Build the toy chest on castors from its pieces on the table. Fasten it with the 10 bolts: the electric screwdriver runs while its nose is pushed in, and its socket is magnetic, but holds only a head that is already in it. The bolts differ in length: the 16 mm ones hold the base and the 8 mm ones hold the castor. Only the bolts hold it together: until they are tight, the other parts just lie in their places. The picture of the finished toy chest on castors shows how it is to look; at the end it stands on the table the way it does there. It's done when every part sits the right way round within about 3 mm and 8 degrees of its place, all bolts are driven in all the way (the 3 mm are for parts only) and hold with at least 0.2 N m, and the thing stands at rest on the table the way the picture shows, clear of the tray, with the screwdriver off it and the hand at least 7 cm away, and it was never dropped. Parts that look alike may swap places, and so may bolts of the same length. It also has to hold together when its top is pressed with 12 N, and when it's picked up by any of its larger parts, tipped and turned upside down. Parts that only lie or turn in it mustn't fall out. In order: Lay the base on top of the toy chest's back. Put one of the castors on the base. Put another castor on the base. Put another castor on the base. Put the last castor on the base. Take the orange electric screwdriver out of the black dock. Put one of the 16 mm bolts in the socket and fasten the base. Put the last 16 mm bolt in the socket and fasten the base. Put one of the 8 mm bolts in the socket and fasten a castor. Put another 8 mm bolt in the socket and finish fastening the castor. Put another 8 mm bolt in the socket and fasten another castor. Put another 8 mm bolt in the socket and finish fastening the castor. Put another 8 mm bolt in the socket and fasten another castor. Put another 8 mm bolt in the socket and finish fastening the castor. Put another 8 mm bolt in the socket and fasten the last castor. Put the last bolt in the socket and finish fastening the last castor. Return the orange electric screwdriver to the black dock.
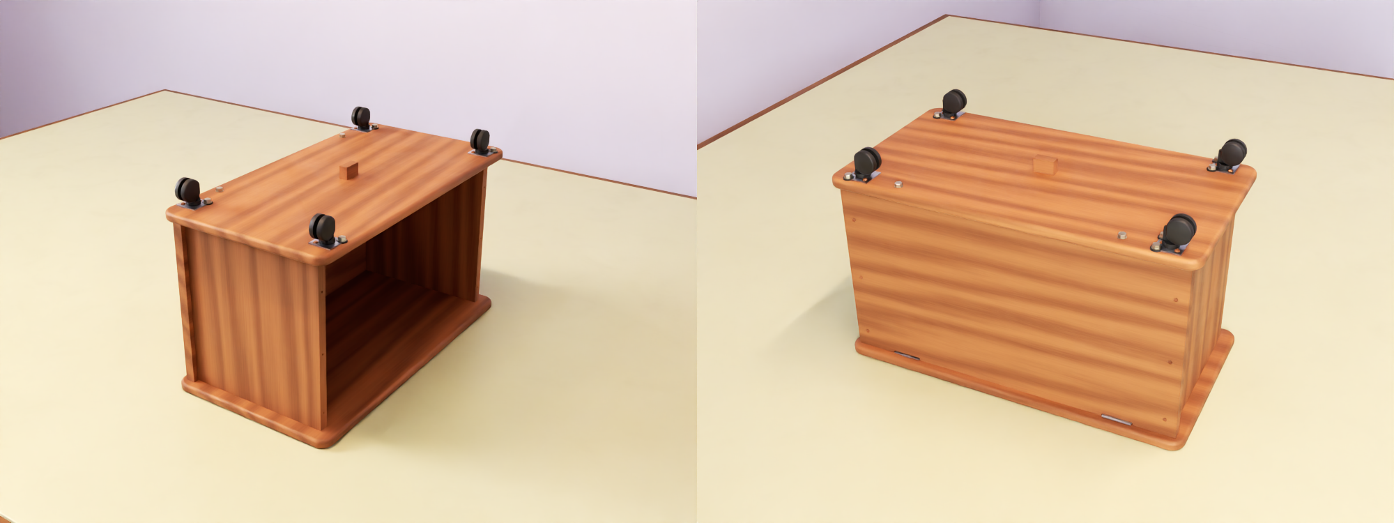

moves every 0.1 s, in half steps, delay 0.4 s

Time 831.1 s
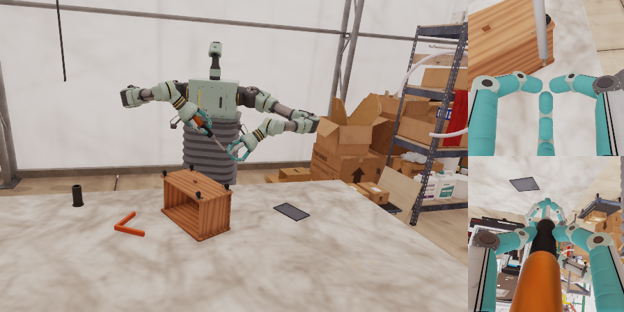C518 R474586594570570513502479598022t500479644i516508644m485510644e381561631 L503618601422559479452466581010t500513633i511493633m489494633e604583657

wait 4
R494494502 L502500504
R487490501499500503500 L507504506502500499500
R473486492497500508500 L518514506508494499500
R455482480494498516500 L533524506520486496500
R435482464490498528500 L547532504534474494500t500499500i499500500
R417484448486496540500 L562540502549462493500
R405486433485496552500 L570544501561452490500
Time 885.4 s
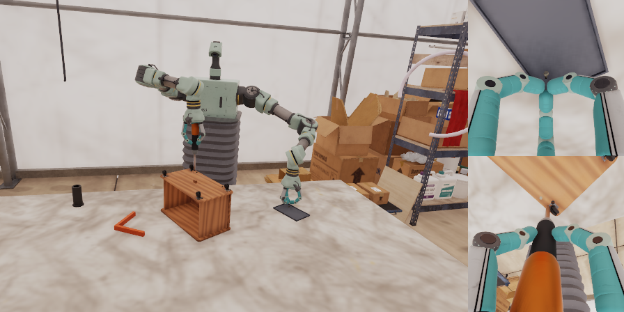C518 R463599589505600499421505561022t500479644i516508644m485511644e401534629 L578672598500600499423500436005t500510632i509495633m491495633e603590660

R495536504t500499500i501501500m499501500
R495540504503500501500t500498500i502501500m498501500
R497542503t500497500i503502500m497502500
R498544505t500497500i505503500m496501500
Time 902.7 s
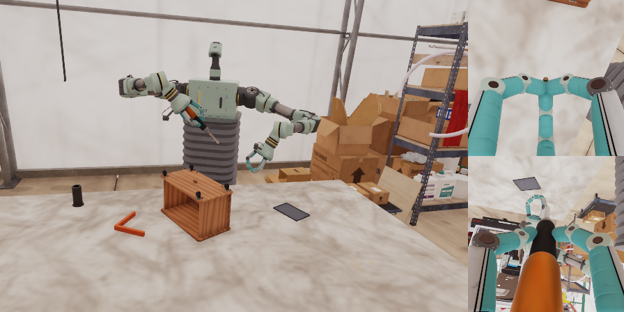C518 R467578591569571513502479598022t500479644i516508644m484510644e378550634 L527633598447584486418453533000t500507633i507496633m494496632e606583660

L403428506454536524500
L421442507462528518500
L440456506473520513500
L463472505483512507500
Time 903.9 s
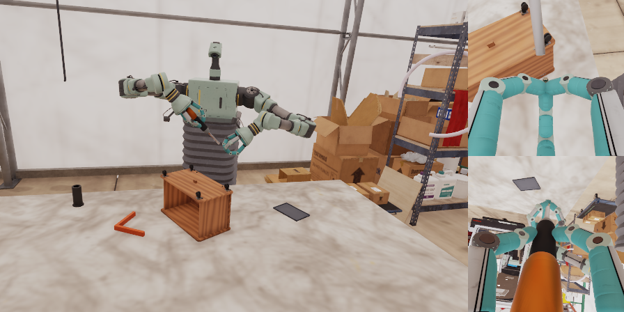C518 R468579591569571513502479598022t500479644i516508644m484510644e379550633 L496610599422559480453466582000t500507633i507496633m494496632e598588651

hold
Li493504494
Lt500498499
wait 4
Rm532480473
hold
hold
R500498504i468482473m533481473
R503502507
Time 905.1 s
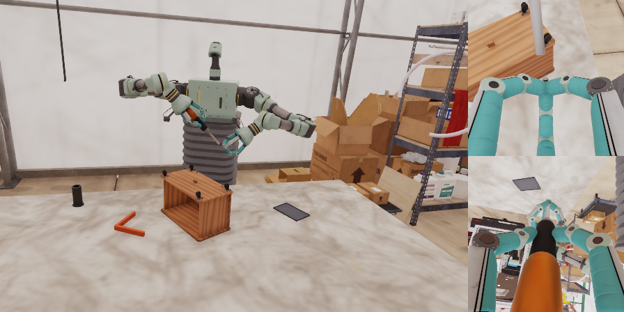C518 R468579591569571513502479598022t500479644i516508644m484510644e379550634 L497610599422559480453466581000t500507633i506496633m494496632e598588651

R508508510
R514514512
R518518512502500499500
R518516512
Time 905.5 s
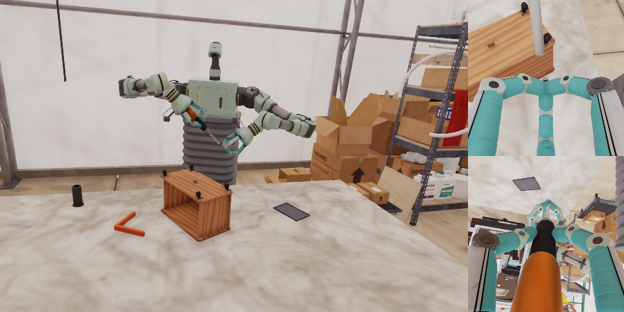C518 R468579591569571513502479598022t500479644i515508644m484509644e379550634 L497610599422559480453466581000t500507633i506496633m494496632e598588651

R515514509
R509508507
R507506506 L499496503
R505504507
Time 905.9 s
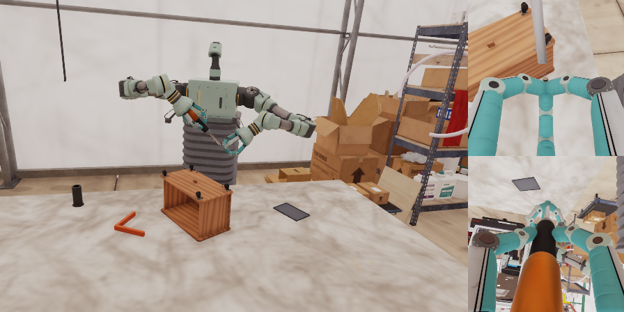C518 R469581592569571513502479598022t500479644i516508644m484510644e379552633 L497610599422559480453466581000t500507633i506496633m494496632e598588651

R504502505
R504502505
R504502505
R505502507
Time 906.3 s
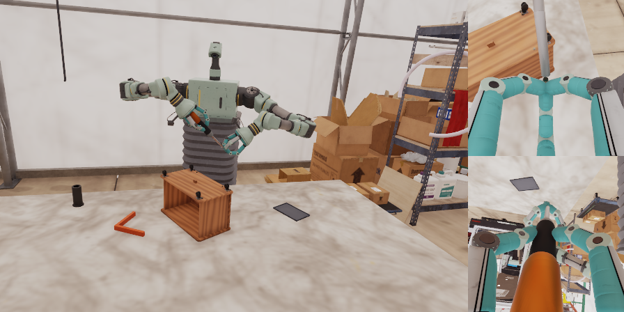C518 R472583593570570514502478598022t500479644i516508644m484510644e380553633 L497610599422559480453466581000t500507633i506496633m494496632e598588651

R505504507 Li495504496
R505504507
R505504507 Lt500497498i496503497
R505504507
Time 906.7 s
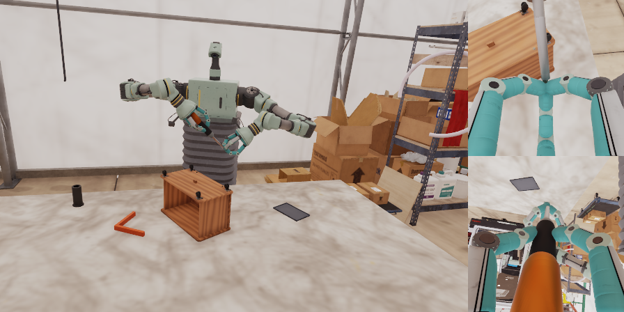C518 R473584593570570514502478598022t500479644i515508644m484510644e380554632 L497610599422559480453466581000t500507633i506496632m494496632e598588651

R507504506 L496496502
R507506506
R507506506
R507506506
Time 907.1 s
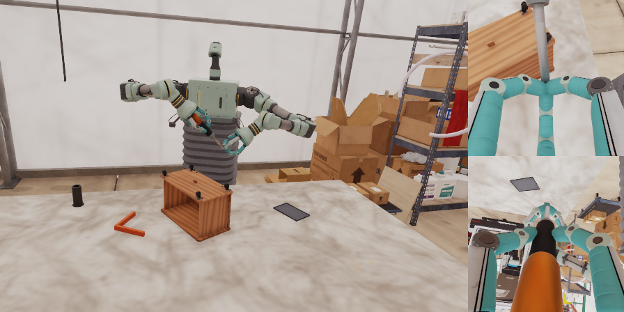C518 R473585593570570514503479598022t500479644i516508644m484510644e380554632 L497610599422559480453466581000t500507633i506495632m494496632e598588651

hold
hold
Lt500497498
R503502507
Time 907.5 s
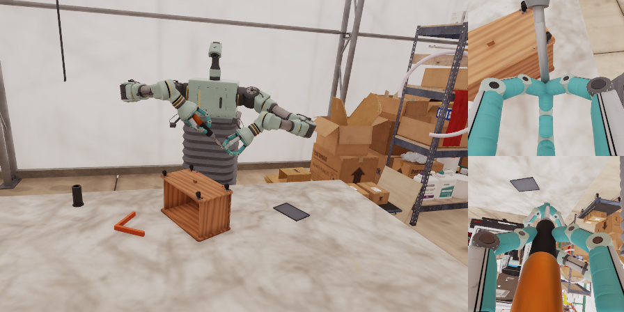C518 R474585593570571514503479598022t500479644i516508644m484510644e381554632 L497611599422559480453466581000t500507633i506495632m494496632e598588652

R503502507500500500500
hold
hold
hold
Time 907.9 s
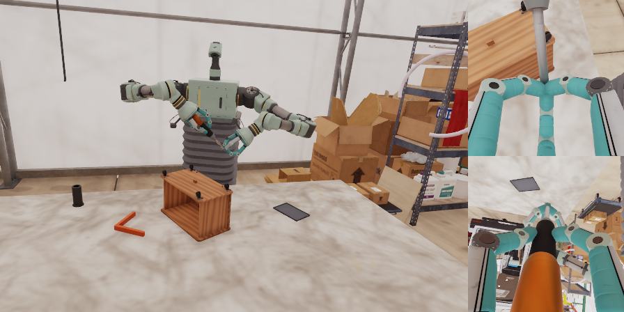C518 R474586593570570513503479598022t500479644i516508644m484510644e381555632 L497611599422560480453466581000t500506632i505495632m493497632e598589652

hold
L496494502
L499496503
L503502503
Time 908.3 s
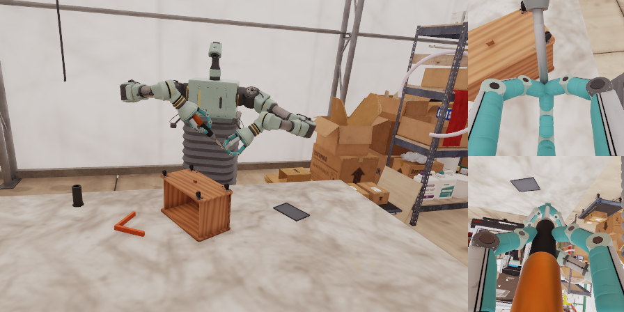C518 R474586593570571513503479598022t500479644i516508644m484510644e381555632 L497611599422560480453466581000t500506632i504495632m494497632e598589652

L506504504
L509506505t500498498i498504497m504502498
L509506505t500499499i500503499m502501499
L513512505t500505500i506499500m496497501
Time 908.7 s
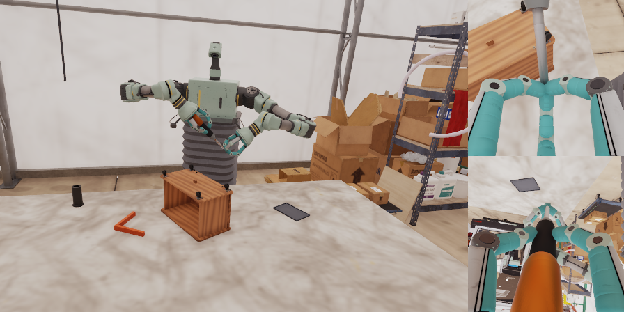C518 R474586593570571513503479598022t500479644i516508644m484510644e381555632 L497611599422560480453466581000t500506632i504495632m494497632e599589652

L520520507t500506500i507498500m495496501
L525524509
L526526511i503499501
L519520509
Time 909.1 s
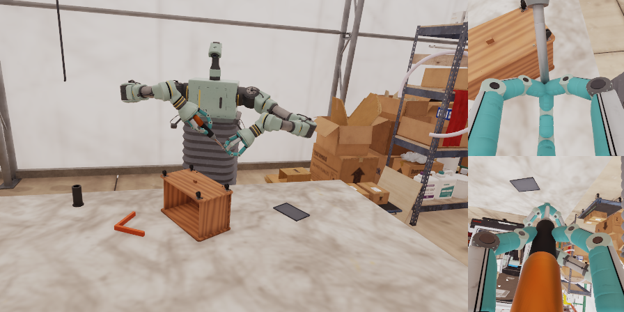C518 R475586594570570513503479598022t500479644i516508644m484510644e381555632 L498612599422559480453466582000t500507632i504495632m494497632e599589653

hold
L504504505
hold
hold
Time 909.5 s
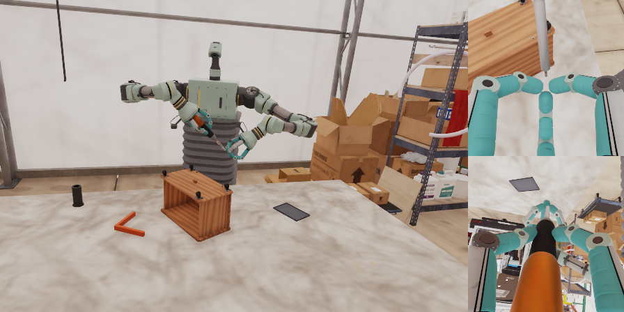C518 R475586594570570514503479598022t500479644i516508644m484510644e381555632 L502615600422559480453466581009t500513632i511493632m489494633e602589656

hold
Re505512496
hold
hold
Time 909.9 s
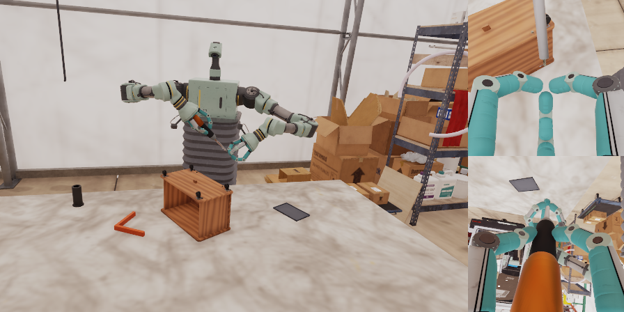C518 R475586594570570514503479598022t500479644i516508644m484510644e381555632 L503617600422559480453466581010t500513632i511494633m489493633e603589658

hold
hold
hold
hold
L497496503
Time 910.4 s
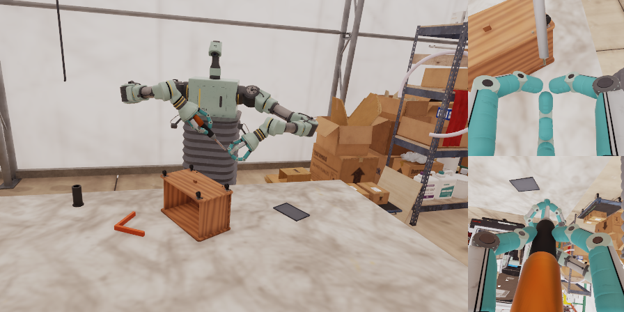C518 R475586594570570513503479598022t500479644i516508644m484510644e381556632 L504617600422559480453466582010t500513632i511494633m489493633e603588658

hold
hold
hold
hold
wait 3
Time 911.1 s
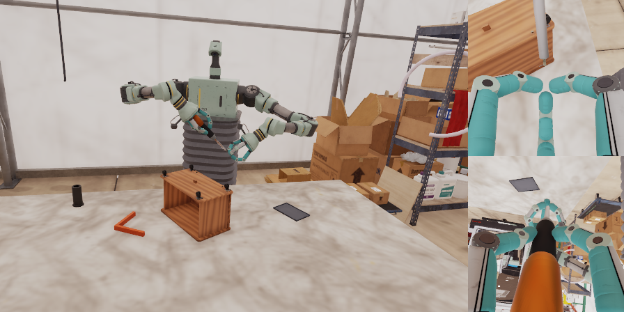C518 R475586594570570514503479598022t500479644i516508644m484510644e381557632 L503617600422559480453466581010t500513632i511494633m489493633e602588658

hold
hold
hold
hold
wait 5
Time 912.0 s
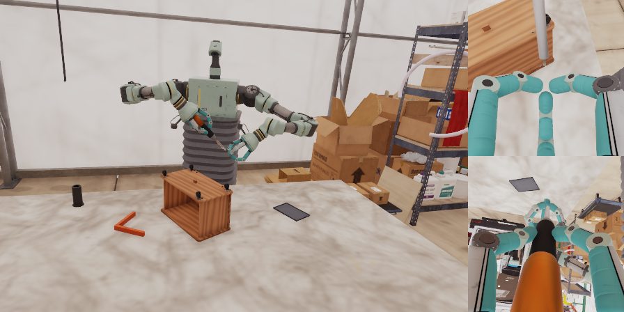C518 R475586594570570514503479598022t500479644i516508644m484510644e381557632 L503617600422559480453466581010t500513632i511494633m489493633e602588658

hold
hold
hold
Ri468482473
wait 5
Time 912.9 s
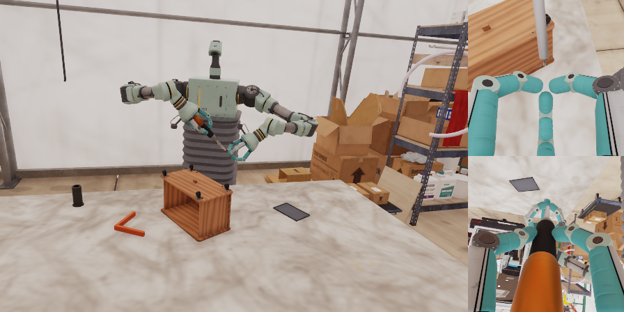C518 R475586594570570514503479598022t500479644i516508644m484510644e381557632 L503617600422559480453466581010t500513632i511494633m489493633e602588658

hold
hold
hold
hold
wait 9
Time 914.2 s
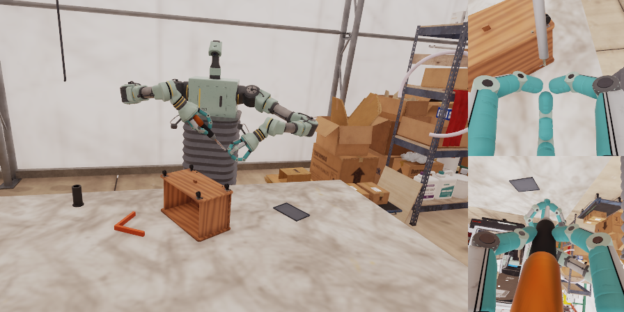C518 R475586594570570514503479598022t500479644i516508644m484510644e381557632 L503617600422559480453466581010t500513632i511494633m489493633e602588658

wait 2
R497494503 L502496504
R492492501m532480473 L510492504500500496500
R487488499498500505500 L526488506502500488500
R477484497494498516500 L550482510504500479500
R469482493491498530500 L573478513508500468500
R463484489485496547500 L598472516510500457500
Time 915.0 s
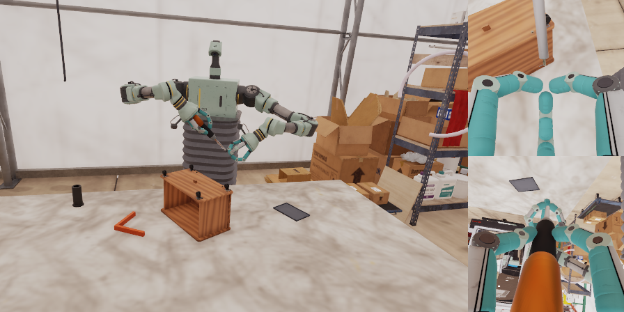C518 R475586594570570514503479598022t500479644i516508644m484510644e381557632 L504617601422559480453466581010t500513632i511494633m489493633e602588658

R462488486481494562500 L616466519511500450500
R459494485477492575500 L628462520514500444500
R459498485476492582500 L630458521515500442500
R462506486478494576500 L632458521515500442500
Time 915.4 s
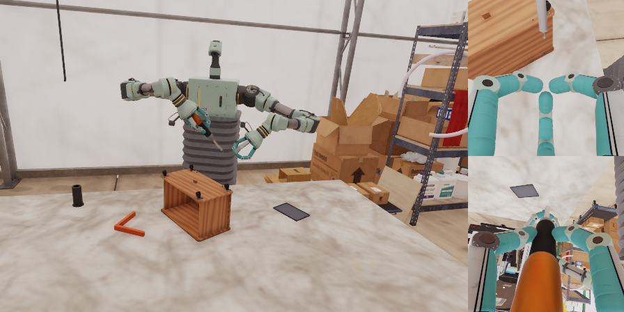C518 R472585593563576512504482598022t500479644i516508644m484510644e381553632 L511616602429568482450469581010t500513632i511494633m489493633e605584659

R465514489480494567500 L634458520515500442500
R470522491485496552500 L633460518515500442500
R478528494490496534500 L631462517515500442500
R486526497495498519500 L620466517514500444500
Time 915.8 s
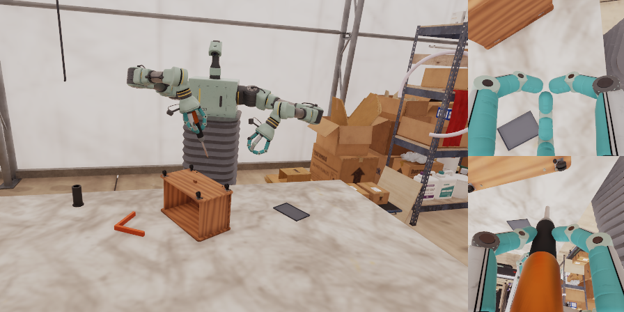C518 R465586590531595504504495600022t500479644i516508644m484510644e390537631 L531611604450586487442479579010t500513632i511494633m489493633e609573661

R492522501 L606470516512500452500
L582476514510500461500
L558482510508498473500
R499498503498500501500 L534488508
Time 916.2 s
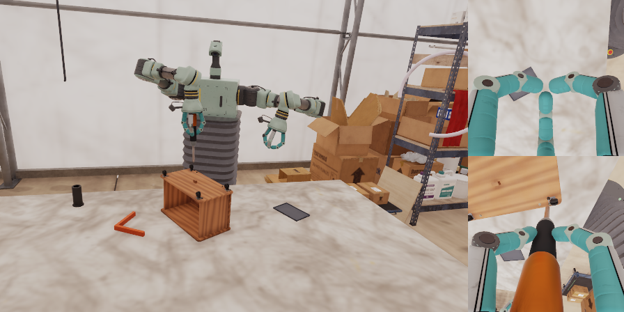C518 R461589587505600497502503600022t500479644i516508644m484510644e399528631 L552606607477597494438491578010t500513632i511494633m489493633e610564663

L516492506502500490500
R499496503 L505494502500500496500
hold
hold
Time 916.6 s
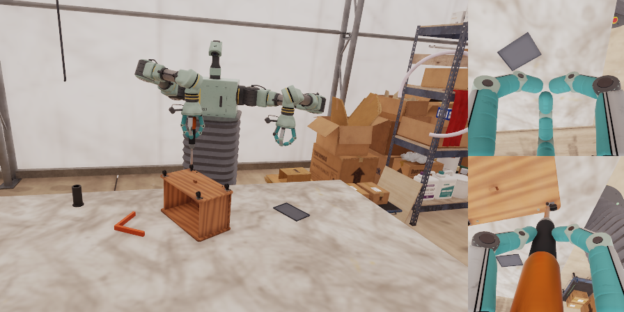C518 R460592587502600496502504600022t500479644i516508644m484510644e400529630 L565603609497600499437498577010t500513632i511494633m489493633e611559663

L497498503
hold
hold
hold
hold
